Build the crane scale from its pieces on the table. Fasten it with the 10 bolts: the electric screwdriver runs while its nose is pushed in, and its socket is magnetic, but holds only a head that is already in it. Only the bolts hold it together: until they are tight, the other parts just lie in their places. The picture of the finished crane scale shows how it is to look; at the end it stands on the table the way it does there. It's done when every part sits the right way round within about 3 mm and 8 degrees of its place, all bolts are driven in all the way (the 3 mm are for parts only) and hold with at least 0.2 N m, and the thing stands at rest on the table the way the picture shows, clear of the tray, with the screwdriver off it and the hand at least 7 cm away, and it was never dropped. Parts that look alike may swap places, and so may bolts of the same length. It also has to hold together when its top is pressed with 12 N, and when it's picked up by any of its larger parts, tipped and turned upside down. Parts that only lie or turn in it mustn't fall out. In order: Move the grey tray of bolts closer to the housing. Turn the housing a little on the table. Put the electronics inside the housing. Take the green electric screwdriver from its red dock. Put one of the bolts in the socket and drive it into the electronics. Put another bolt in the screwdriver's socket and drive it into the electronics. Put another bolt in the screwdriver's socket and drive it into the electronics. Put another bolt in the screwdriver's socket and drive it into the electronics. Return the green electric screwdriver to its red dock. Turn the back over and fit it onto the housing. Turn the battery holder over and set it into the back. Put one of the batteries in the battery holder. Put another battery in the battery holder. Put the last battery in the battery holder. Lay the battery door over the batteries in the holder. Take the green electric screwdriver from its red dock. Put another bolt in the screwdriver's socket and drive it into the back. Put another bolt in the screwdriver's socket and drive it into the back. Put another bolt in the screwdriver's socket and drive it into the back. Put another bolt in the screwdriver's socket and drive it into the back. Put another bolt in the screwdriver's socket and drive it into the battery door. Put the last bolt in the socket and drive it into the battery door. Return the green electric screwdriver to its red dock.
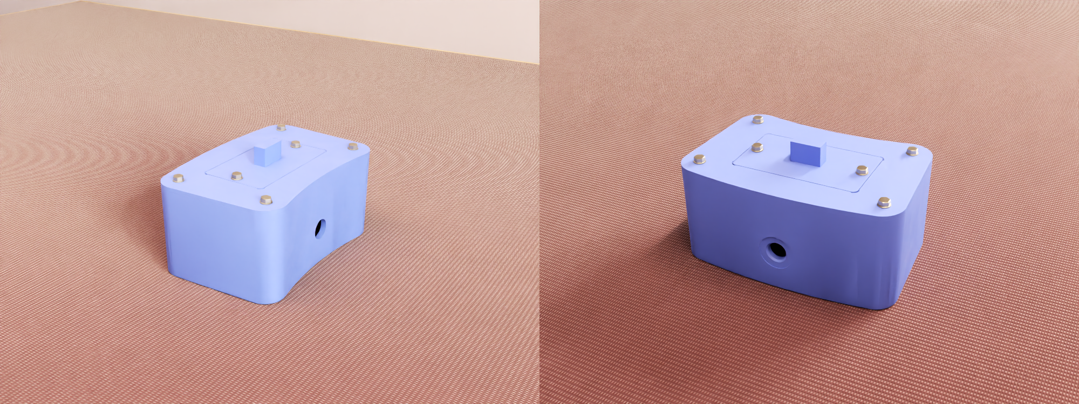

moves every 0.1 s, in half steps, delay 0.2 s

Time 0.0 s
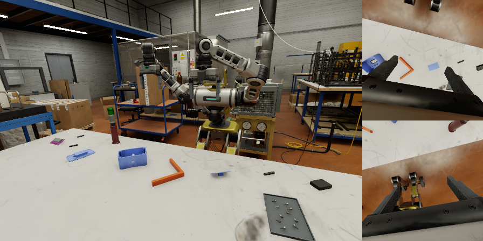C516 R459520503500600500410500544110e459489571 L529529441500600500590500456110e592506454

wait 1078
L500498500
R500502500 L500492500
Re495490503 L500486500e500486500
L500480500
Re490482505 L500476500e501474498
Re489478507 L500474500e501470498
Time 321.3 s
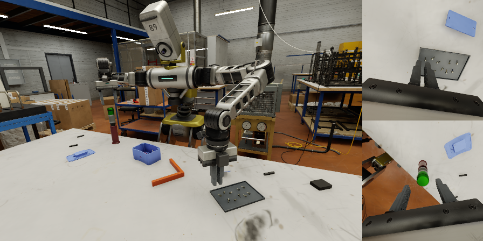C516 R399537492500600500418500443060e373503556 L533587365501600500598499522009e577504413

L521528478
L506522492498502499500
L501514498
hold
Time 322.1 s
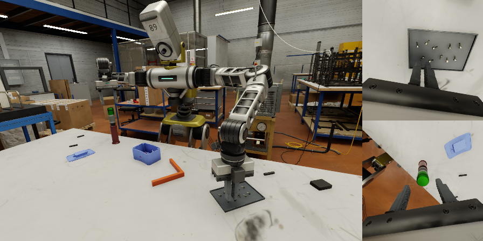C516 R399537492500600500418500443060e373503556 L538593359501600500599499517009e576507412

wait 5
R500502500
R500506500
R502516501
R499530502
R499544502
R500556500
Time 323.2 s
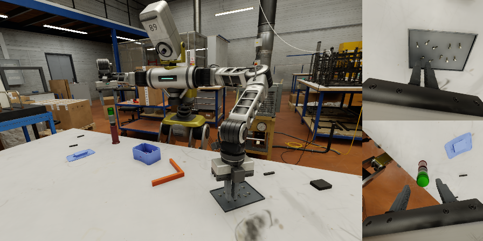C516 R399540492500600500418500443060e373504558 L538593359501600500599499517009e576507412

R501560498
R498560499
R497556500
R499546502
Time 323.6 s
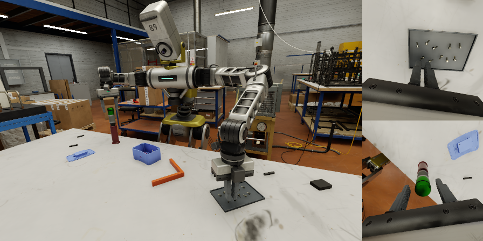C516 R399552492500600500418500443060e374505560 L538593359501600500599499517009e576507412

R500532500
R502520501
R502512501
hold
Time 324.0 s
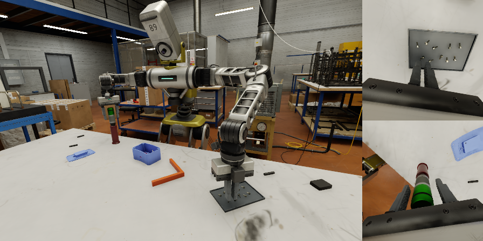C516 R399561492500600500418500443060e375505561 L538593359501600500599499517009e576507412

hold
R498500499500500500460
R498500499500500500460
R500500500500500500460
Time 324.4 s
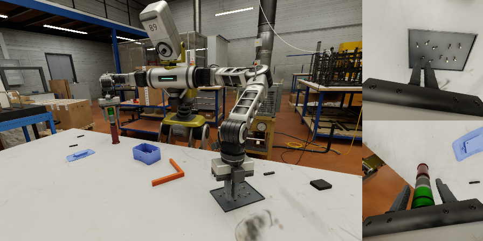C516 R399562492500600500418500443060e375505561 L538593359501600500599499517009e576507412

R500500500500500500490
R500500500500500500490
R500500500500500500490
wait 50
L500500500500502500500
L498502499500508500500
L497504500500520500500
L497504500500534500500
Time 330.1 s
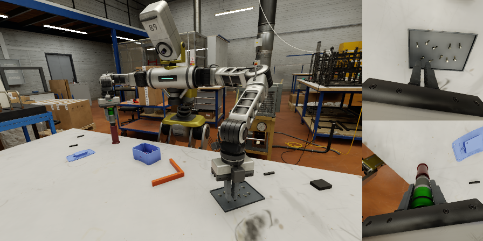C516 R399562492500600500418500443034e375505561 L538593359501600500599499515009e576507412

L494506500500544500500e494498498
Re500508500 L494508500500548500500
L494508500500546500500e494502498
Re500508500 L497510500500538500500
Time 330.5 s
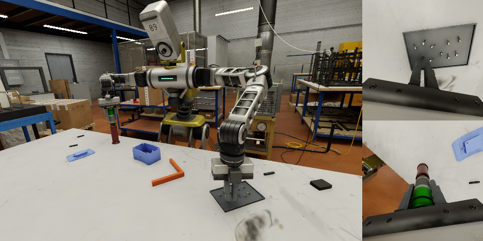C516 R399562492500600500418500443034e375505561 L537594359500600500599500489009e575508412

L496508499500526500500e493500496
L502512501500514500500
L497502497
hold
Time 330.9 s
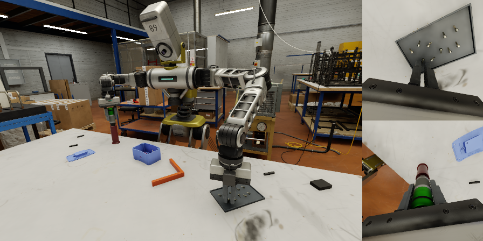C516 R399562492500600500418500443034e375505561 L537596359500600500594500465009e574508412

hold
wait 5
L500502500
L500506500
L500506500
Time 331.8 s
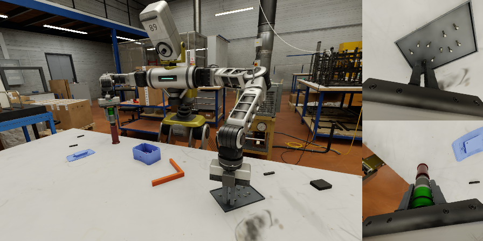C516 R399562492500600500418500443034e375505561 L536597359500600499593500464009e574509412

L500506500
L500506500
L500506500
hold
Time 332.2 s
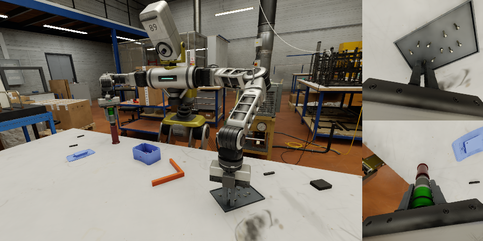C516 R399562492500600500418500443034e375505561 L536598359500600499593500464009e573509411

L500500500
hold
hold
hold
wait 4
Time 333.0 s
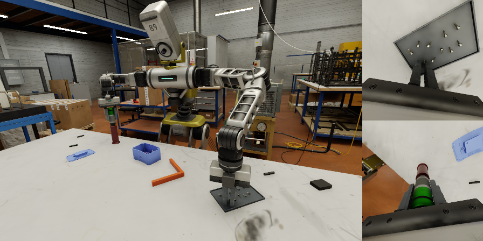C516 R399562492500600500418500443034e375505561 L536598359500600499593500464009e574509411

L500500500500500500491
hold
hold
hold
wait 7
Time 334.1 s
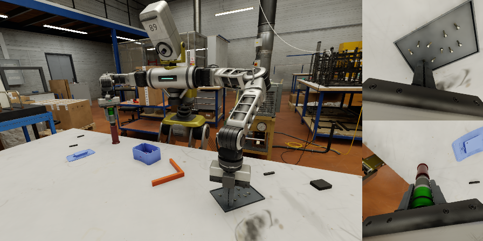C516 R399562492500600500418500443034e375505561 L536598359500600499593500464002e574509411

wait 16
R500498500
R500490500 L502490501
R500476500 L500478503503500500500
R500456500 L492466509506496500500
R498440499 L483460520511490499500
R497432497 L468466541524480499500
